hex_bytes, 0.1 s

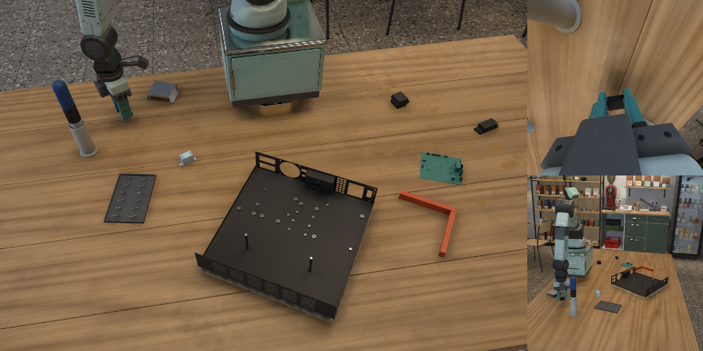R -412 852 963, 1 100 0, -59 1 81, 30. Camera 892, -2 76 64, 100 2 0

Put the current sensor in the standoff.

8657487EC7FF800671C01
